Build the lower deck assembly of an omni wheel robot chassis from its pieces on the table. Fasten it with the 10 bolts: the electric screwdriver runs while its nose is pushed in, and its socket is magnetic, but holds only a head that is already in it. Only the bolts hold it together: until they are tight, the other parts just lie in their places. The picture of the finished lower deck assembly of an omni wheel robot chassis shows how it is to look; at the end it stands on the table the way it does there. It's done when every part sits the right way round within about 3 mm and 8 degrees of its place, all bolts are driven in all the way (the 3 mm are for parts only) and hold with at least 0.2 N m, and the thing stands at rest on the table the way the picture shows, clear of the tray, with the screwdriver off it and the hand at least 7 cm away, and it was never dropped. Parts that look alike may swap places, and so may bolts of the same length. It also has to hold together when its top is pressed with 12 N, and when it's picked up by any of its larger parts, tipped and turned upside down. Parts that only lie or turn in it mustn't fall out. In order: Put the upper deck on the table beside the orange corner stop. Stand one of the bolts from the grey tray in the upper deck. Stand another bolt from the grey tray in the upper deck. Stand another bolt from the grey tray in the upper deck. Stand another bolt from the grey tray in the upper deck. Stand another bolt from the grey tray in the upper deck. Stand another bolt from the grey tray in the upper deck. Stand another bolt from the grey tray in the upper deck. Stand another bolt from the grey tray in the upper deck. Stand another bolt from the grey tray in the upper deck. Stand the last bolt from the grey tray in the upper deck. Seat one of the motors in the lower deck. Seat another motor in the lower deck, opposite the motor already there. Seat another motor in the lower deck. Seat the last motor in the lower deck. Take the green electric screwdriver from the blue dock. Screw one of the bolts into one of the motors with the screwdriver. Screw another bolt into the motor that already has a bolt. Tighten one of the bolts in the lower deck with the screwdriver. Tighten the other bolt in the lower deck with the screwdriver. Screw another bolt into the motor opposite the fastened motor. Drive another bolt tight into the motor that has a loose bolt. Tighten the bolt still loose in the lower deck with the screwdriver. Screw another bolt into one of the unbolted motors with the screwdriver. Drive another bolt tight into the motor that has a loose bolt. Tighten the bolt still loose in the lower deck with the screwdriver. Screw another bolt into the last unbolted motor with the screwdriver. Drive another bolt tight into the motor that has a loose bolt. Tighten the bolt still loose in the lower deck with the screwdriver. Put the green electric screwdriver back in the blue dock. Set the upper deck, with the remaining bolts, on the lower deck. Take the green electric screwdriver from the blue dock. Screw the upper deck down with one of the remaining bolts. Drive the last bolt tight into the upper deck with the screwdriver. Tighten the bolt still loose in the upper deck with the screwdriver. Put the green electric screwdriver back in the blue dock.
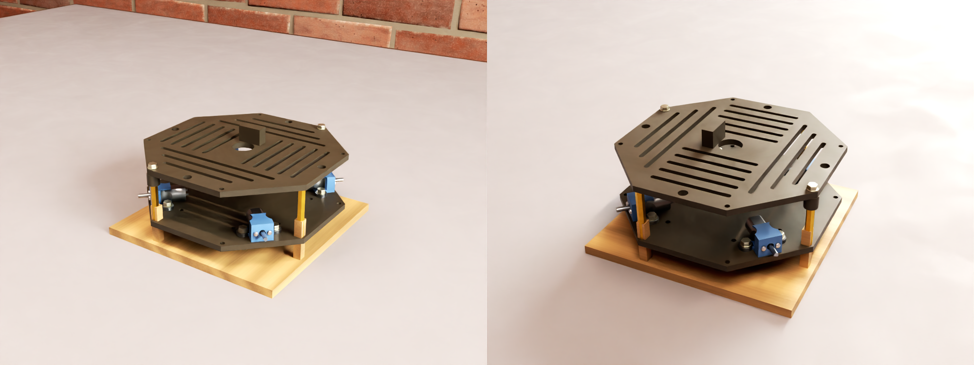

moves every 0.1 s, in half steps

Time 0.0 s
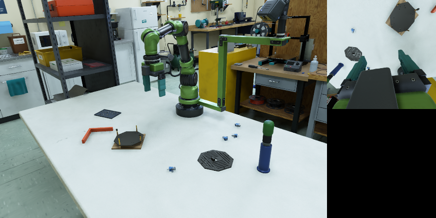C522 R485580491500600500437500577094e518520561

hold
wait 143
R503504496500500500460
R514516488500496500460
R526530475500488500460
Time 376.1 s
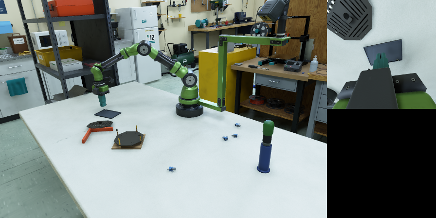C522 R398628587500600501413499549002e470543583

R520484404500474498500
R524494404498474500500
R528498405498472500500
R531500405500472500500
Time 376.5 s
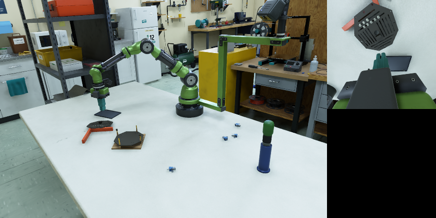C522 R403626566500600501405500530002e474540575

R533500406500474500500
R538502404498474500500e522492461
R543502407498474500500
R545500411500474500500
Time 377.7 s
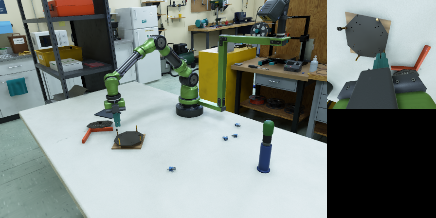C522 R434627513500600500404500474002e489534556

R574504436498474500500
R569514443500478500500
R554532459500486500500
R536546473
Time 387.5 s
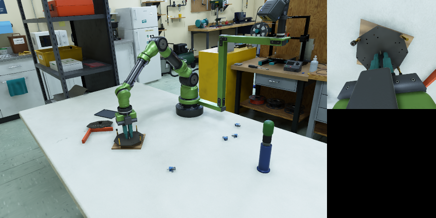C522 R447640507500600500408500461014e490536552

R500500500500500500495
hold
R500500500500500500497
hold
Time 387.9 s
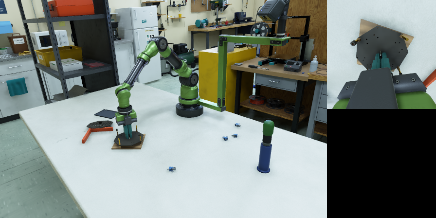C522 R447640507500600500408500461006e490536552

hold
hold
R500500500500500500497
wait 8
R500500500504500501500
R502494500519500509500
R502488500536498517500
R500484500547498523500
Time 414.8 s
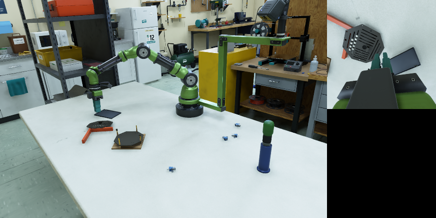C522 R393629572497600494434502575011e469546576

R498480585510438497500
R499482577508446497500
R500486561506466499500
R500490544504486499500
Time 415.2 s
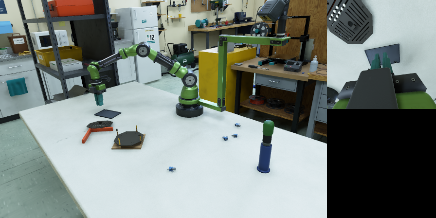C522 R393625587500600500413500550011e468545583

R499496524
R499500510500500500500
hold
hold
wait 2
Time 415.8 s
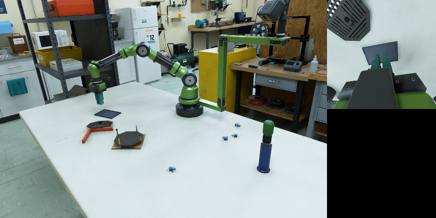C522 R393625589500600500413500549011e468546585

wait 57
R500500500500498500500
R500506512500484500500
R501514524500468500500
R501518533500456500500
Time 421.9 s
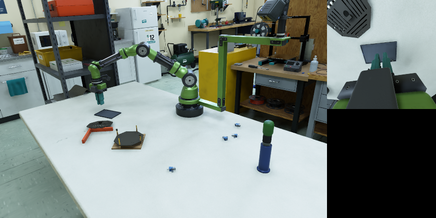C522 R393626591500600500409500542011e468546587

R501518535500448500500
R501518536500444500500
R501518535500442500500
R501518535500442500500
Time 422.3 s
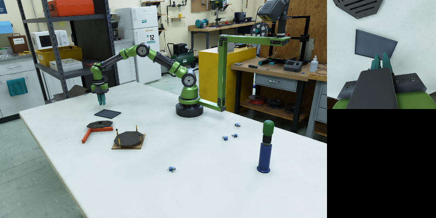C522 R394630599500600500400500499011e467547592

R500520532500442500500
R500520532500444500500
R501520533500444500500
R502522531500442500500
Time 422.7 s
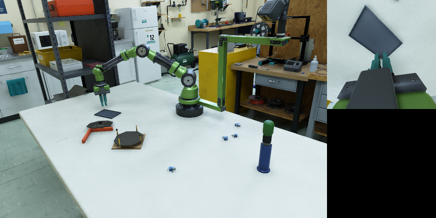C522 R394634606500600500410500457011e466549598

R502526527500444500500
R501528518500458500500
R501530510500474500500
R500520502
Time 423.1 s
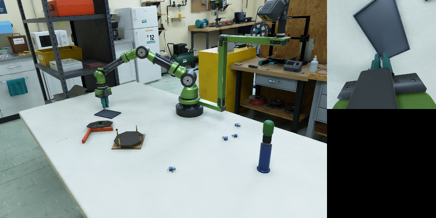C522 R394640610500600500428500431011e465552602

R500508500
R500502500500500502500
hold
R500498500500500500500
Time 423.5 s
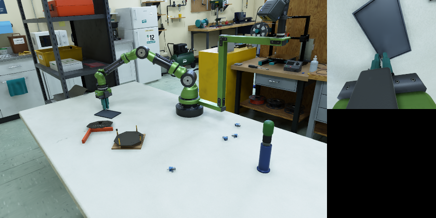C522 R394642611500600500429500430011e465552603

hold
R500500500
hold
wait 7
R500508500
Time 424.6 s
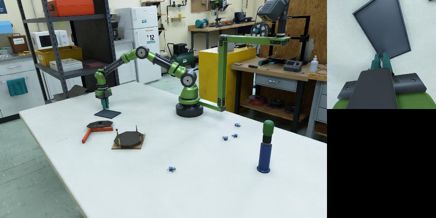C522 R394641610500600500429500430011e465553603

R500518500502500500500
R502520500
R500512500
hold
hold
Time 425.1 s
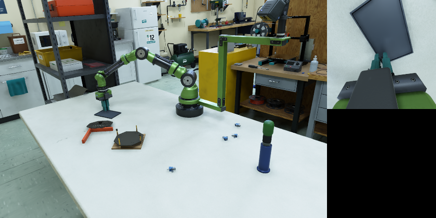C522 R394644610500600501428500430011e464554602

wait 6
R500502500500500500497
hold
hold
hold
hold
R500502500500500500497
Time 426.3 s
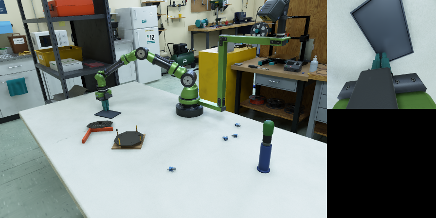C522 R394644611500600501428501430007e464554602

hold
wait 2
R498502498500500502506
hold
hold
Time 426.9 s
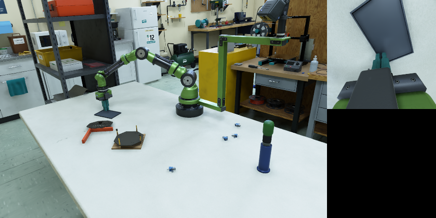C522 R394644611500600501428501430006e464553602

hold
hold
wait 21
R501502494
R500502486
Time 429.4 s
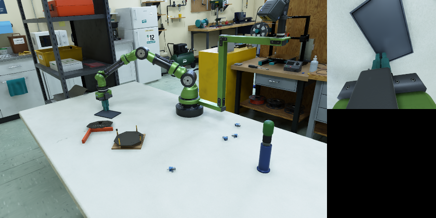C522 R394644610499600501428500430006e465553602

R501502478
R500502474
R500502474
R501502476
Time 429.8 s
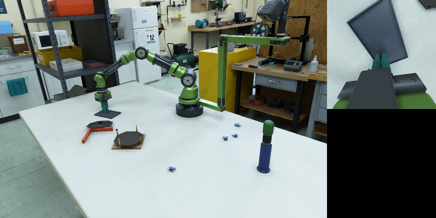C522 R394644606499600501428500430006e464553600

R502500484
hold
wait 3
R500500500500500500514
R500500500500500500505
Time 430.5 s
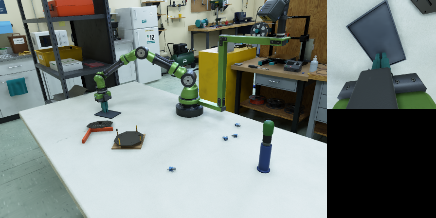C522 R395644604499600501428500430006e465552599

hold
hold
R500500500500500500497
hold
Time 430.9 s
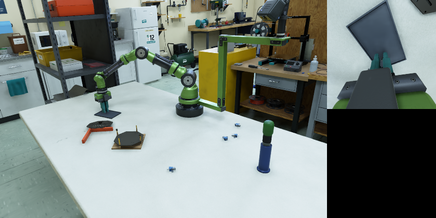C522 R395644604500600501428500430013e464552599

hold
hold
R500500500500500500497
hold
R500500500500500500497
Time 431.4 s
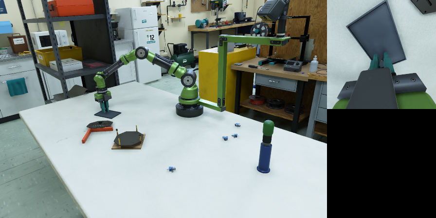C522 R395644604500600501428500430017e464552599

R500500500500500500497
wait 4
R500500500500500500503
hold
hold
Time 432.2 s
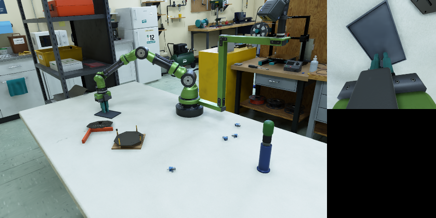C522 R395644604500600501428500430016e464552599

hold
R498492500500510500497
R498478498500526500500
R497470492500540500497
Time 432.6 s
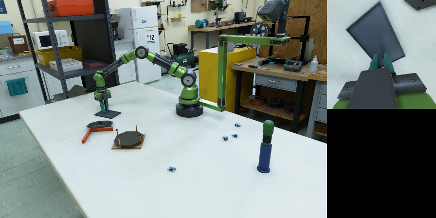C522 R394641603499600501420500440014e465552599

R498470486500550500500
R499472482500554500500
R497474475500556500500
R497474477500556500500
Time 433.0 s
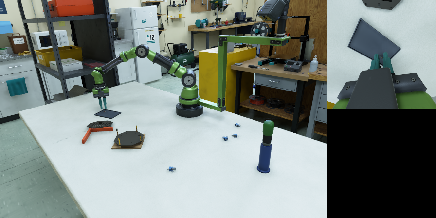C522 R394635599500600501403500476014e466549594

R499476478498556500500
R499476476498556500503
R499474476500556500500
R499474478500556500500
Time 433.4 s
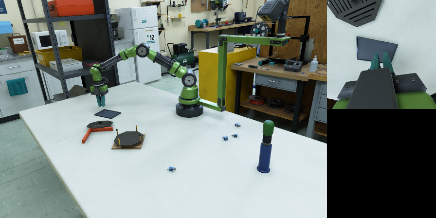C522 R393631594500600500401500513014e467547589

R499476480500556500500
R499476480500548500503
R499476480500534500497
R500482484500520500500
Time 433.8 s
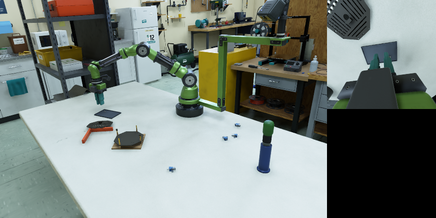C522 R393625589500600500412500548017e468546585

R501492492500508500497
R500500498500500500496
hold
hold
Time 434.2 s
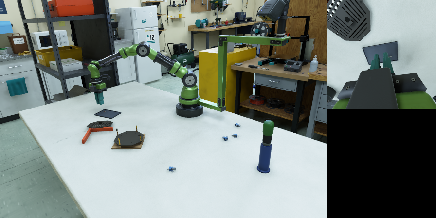C522 R393624589500600500413500549014e468545585

hold
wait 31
R500500502500498500500
R499506510500486500500
R497514520500468500500
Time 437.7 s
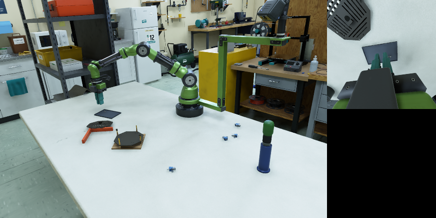C522 R393625590500600500411500545011e468546585

R496518526500454500500
R496518526500446500500
R494516525500444500500
R494516525500442500500
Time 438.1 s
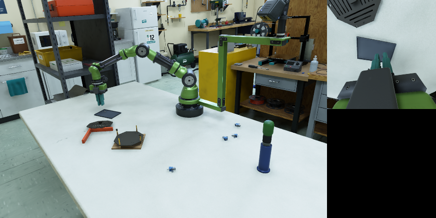C522 R392629595500600500400500509011e466548590

R494516525500442500500
R495518523500442500500
R497518524500444500500
R497518524500444500500
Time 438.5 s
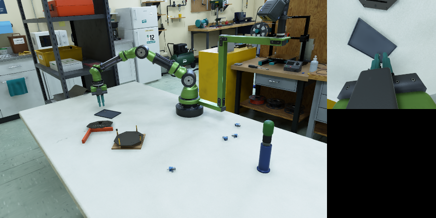C522 R391632601500600500406500466011e465550595

R497520524500442500500
R497522522500442500500
R497522520500442500500
R497524518500444500500
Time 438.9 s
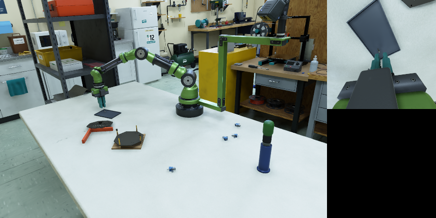C522 R391637605500600500429500430011e464554600

R496526512500458500500
R497526508500474500500
R500518502500486500500
R500506502
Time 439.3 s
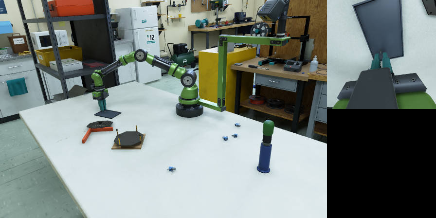C522 R390642607500600500447500415011e463557602

hold
R500500500
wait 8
R500506500
R500516500
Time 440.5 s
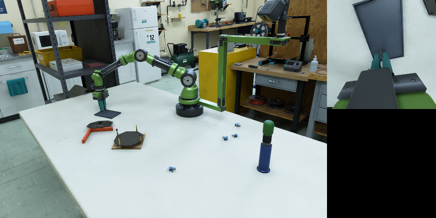C522 R390643607500600500447500415011e463557602

R500520500502500500500
hold
hold
hold
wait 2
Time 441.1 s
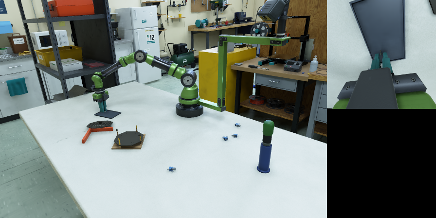C522 R390645607500600501447501415011e462558602

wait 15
R500500498500500500496
hold
hold
hold
hold
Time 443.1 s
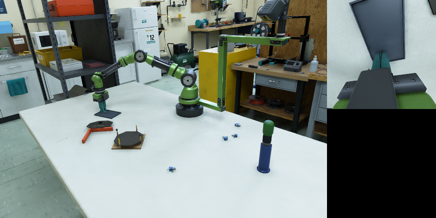C522 R390645607500600501447501415007e462558602

R500500502500500500497
hold
R500500500
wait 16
R500486500
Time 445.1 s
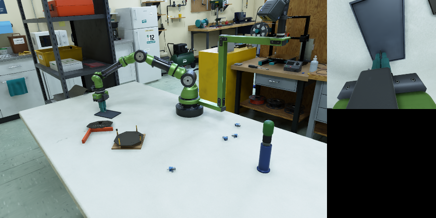C522 R390645607500600501447501415006e462558602

R500462500
R499436492508502503500
R501418480519508509500
R503412464524512514500
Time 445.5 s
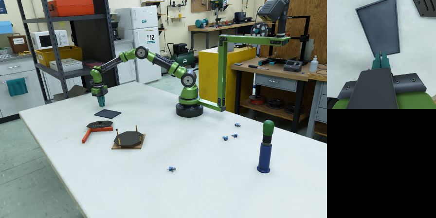C522 R390633605497600507444505417006e466550598

R505414450526514514500
R507428434526512514500
R511450421526512516500
R518472412526512516500
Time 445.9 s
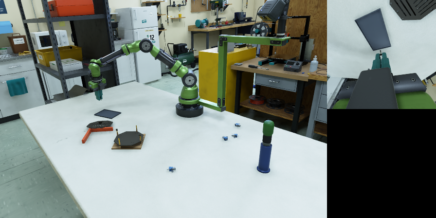C522 R392617591488595527436513424006e473540583

R525488407526512516500
R529498407524512517500
R531500407524512519500
R535502408524510517500
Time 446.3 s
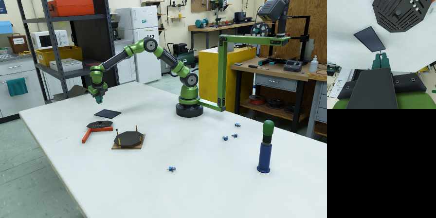C522 R397616571479586546427518433006e479538567

R539502409524510517500
R541502409524510519500
R545502409523510521500
R549504412523510521500
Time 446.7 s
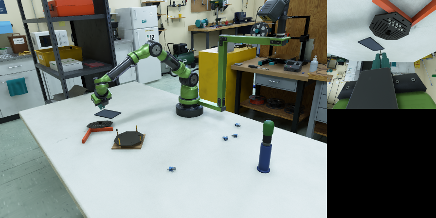C522 R406616551472573562420518442006e484541550

R554502415524510519500
R558502417523508521500
R558502421523508521500
R559500424523508521500
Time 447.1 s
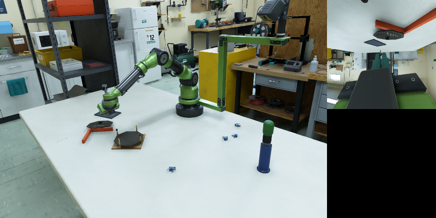C522 R418616533466556575414514451006e491550535

R563500424521506523500
R569502427523504523500
R572504431523504523500
R573512438523506523500
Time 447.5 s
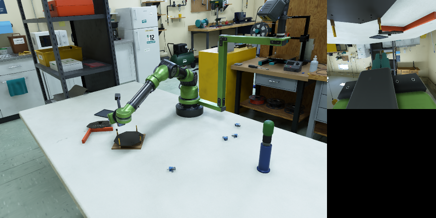C522 R432617517461536585411507456006e502563521

R572526446521504523500
R562544458518502519500
R544556472511502510500
R524558485
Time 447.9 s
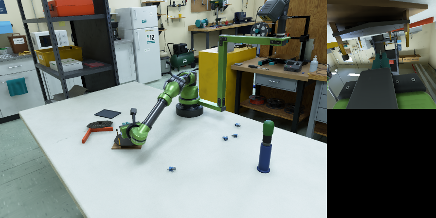C522 R446625507459520589409500458006e509580513

R511552493
R504536499500500500500
R500516502
hold
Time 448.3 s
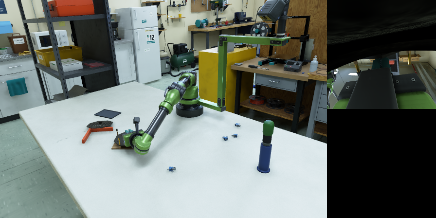C522 R447633507459519589409500458006e509586513

hold
hold
hold
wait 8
R500502498
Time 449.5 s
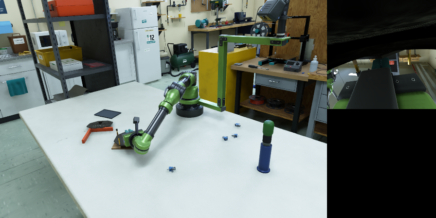C522 R447633507459519589409500458006e509586513

R500508498
R502512498
R502510498
hold
